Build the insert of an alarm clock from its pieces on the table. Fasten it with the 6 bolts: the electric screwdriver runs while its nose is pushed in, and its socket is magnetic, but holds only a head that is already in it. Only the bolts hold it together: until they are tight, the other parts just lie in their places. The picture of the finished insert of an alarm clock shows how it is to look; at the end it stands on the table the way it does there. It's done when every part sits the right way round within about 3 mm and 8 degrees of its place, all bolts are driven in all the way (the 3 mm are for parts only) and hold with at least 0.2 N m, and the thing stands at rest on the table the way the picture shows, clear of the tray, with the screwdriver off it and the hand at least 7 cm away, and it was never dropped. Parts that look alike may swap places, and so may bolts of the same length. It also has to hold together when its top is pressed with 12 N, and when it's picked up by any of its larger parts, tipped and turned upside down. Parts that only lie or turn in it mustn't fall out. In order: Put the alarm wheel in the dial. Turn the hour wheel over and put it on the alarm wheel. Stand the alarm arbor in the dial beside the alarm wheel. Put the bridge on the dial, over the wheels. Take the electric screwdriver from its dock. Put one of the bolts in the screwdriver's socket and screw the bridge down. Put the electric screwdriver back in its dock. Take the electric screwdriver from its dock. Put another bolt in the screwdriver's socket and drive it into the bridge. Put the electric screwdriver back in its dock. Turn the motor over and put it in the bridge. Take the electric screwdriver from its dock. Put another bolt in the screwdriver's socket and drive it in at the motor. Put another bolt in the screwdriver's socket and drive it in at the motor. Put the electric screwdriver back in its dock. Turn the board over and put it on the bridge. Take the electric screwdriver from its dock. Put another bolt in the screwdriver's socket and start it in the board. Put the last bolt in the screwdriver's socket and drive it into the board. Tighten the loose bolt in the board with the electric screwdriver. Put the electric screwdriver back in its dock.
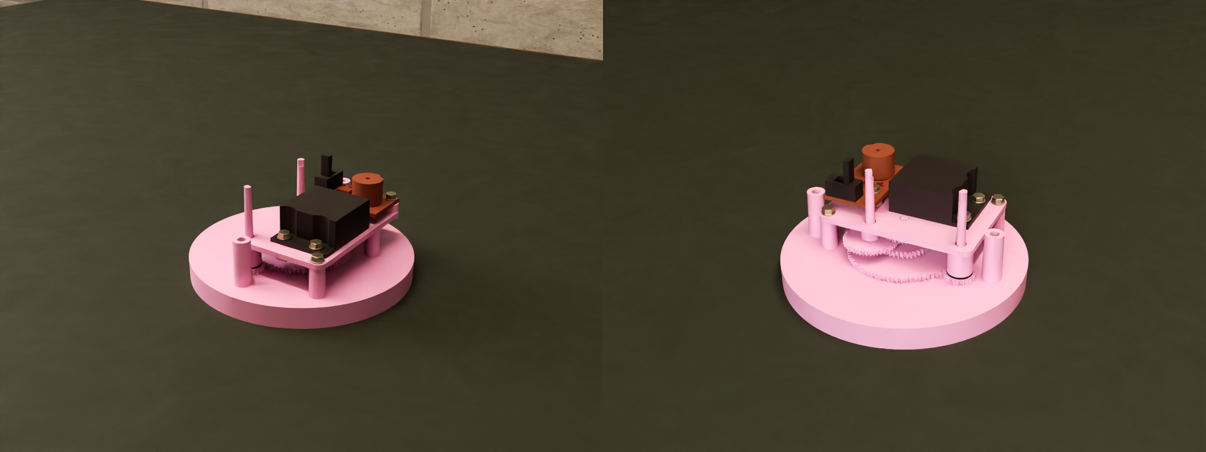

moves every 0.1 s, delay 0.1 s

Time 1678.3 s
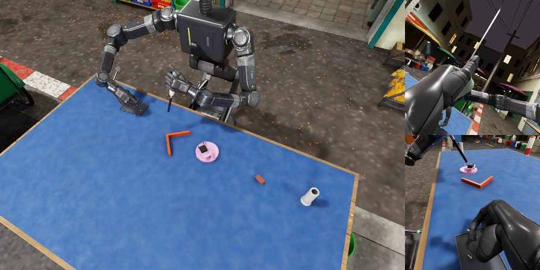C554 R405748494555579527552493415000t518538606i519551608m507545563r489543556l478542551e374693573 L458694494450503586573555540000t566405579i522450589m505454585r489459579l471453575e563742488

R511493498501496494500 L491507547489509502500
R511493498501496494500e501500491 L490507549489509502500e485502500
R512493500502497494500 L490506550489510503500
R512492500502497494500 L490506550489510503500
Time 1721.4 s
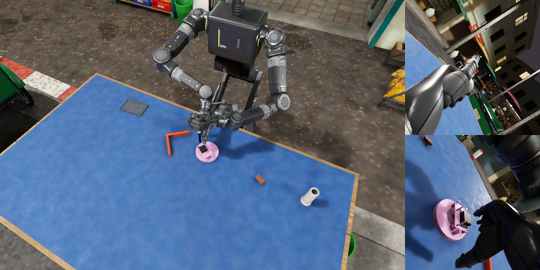C554 R499748428474591469515472405067t515490623i515600626m506544574r490540566l478539559e446694515 L483699426415480549548509587000t566405579i522451588m505455584r489461578l471454574e599727466

hold
hold
hold
hold
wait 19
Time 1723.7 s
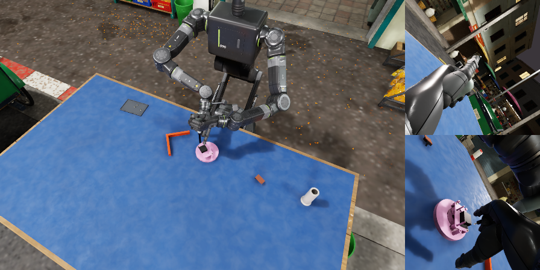C554 R499748428474591469515472405068t515490623i515600625m506544574r490540566l478539559e446694515 L483699426415480549548509587000t566405579i522451588m505455584r489461578l471454574e599727466

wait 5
R500500501 L500499501
R500502501 L500503501
R500504502 L500507500
R500504502 L499510499
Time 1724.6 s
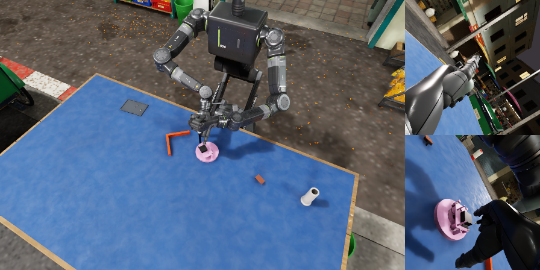C554 R499750428474591469515472405068t515490623i515600625m506544574r490540566l478539559e446694515 L483701426415480549548509587000t566405579i522451588m505455584r489461578l471454574e598729467

R499504502499500501500 L499510499
R499504502 L499508500
R499503502 L500505500
L500502501
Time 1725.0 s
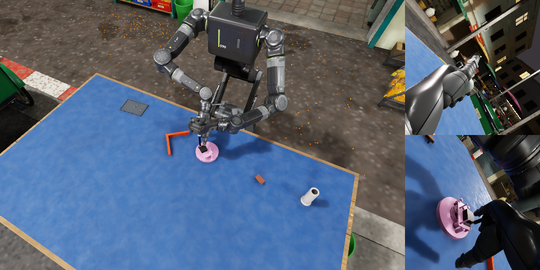C554 R498752429473591468515471405068t515490623i515601625m506544574r490540566l478539559e447696516 L483705425415480549548509587000t566405579i522451588m505455584r489461578l471454574e596731469

hold
hold
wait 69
L499498502
L499499503
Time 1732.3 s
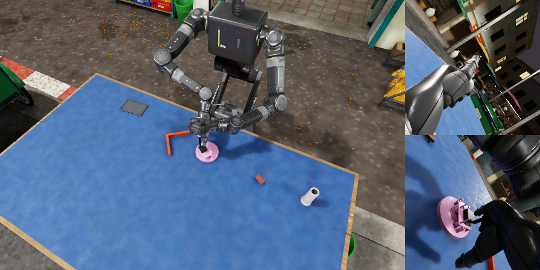C554 R498752429473591468515471405068t515490623i515602625m506544574r490540566l478539559e446696516 L483705425415480549548509587000t566405579i522451588m505455584r489461578l471455574e596731469

L499499503
L499500502
hold
L500500501
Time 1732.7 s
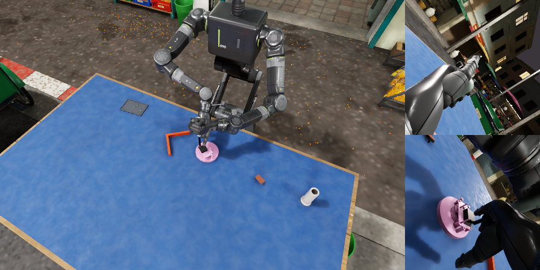C554 R498752429473591468515471405068t515490623i515602625m506544574r490540566l478539559e446696516 L483706426415480549548509587000t566405579i522451588m505455584r489461578l471455574e596731470

hold
hold
L500499502
hold
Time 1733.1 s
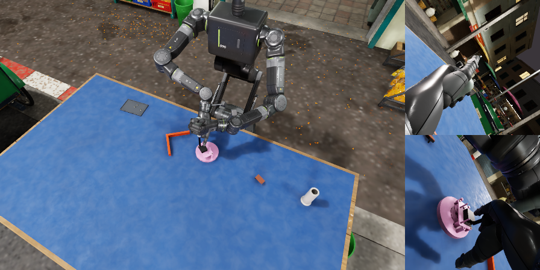C554 R498752429473591468515471405068t515490623i515602625m506544574r490540566l478539559e446696516 L483706425415480549548509587000t566405579i522451588m505455584r489461578l471455574e596731470

L501500502
hold
L500500501
hold
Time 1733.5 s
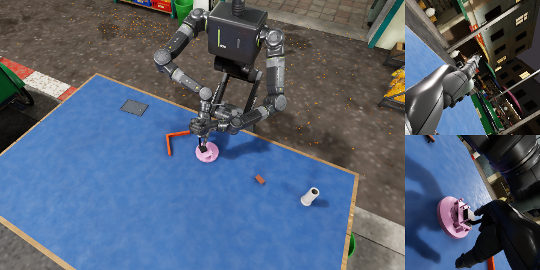C554 R498752429473591468515471405068t515490623i515602625m506544574r490540566l478539559e446696516 L483707426415479549548509587000t566405579i522452588m505455584r489461578l471455574e596732470

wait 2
L500499501
L499499501
L499500501
hold
L499500501
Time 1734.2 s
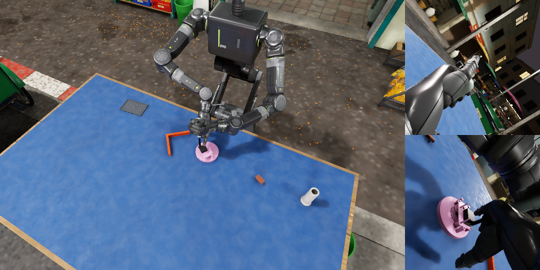C554 R498752429473591468515471405068t515490623i515602625m506544574r490540566l478539559e446696516 L483707425415480549548509587000t566405579i522452588m505455584r489461578l471455574e596732470

hold
hold
L500498501
hold
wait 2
